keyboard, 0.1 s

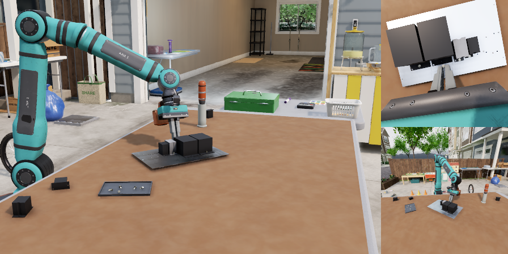R -58 424 1504, 12 93 -35, -87 -6 -49, 6. Camera 475, 0 25 97, 100 0 0

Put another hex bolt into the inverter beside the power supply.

> f2 x6
